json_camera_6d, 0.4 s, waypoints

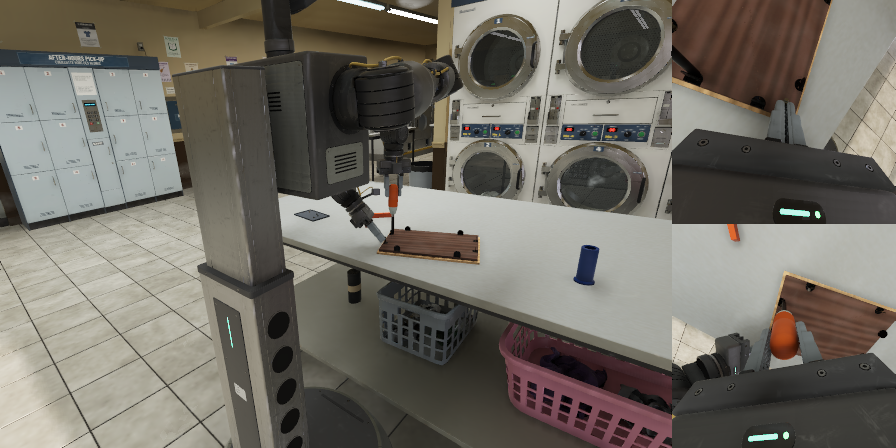R 204 -111 1274, 4 94 33, 99 -8 13, 34. L 153 47 1210, 63 77 2, -22 21 -95, 2. Base. Camera 492, -5 -94 -32
{"right": {"position": [0.204, -0.111, 1.274], "rotation": [-0.154, -0.317, 0.936, 0.987, -0.085, 0.134], "gripper": 0.034}, "left": {"position": [0.153, 0.047, 1.210], "rotation": [0.741, -0.597, -0.307, -0.223, 0.212, -0.951], "gripper": 0.002}, "base": [0.000, 0.000, 0.000]}

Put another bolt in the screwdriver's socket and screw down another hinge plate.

{"right": {"position": [0.204, -0.107, 1.275], "rotation": [-0.153, -0.319, 0.935, 0.987, -0.088, 0.132], "gripper": 0.024}, "left": {"position": [0.163, 0.067, 1.201], "rotation": [0.670, -0.570, -0.475, -0.354, 0.317, -0.880], "gripper": 0.000}, "base": [0.000, 0.000, 0.000]}
